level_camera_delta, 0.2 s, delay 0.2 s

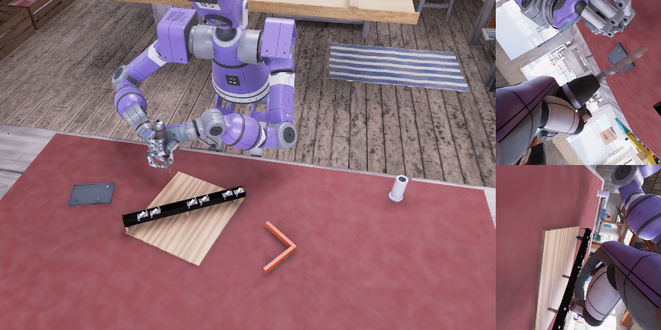R -316 1001 1005, -5 46 -89, 100 0 -6, 0, tips 18 39 106, 20 51 108, 7 45 64, -10 42 57. L -307 847 911, -60 17 -78, 78 -10 -62, 0, tips 36 -65 102, 20 -36 70, 5 -35 69, -9 -32 65. Base. Camera 1082, 0 70 72, 100 1 0

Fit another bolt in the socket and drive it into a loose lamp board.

R518502503476474498500t500503498i500497497m500500500r500499501 L502519503511499508500t498495497i502492486m500491490r498489487
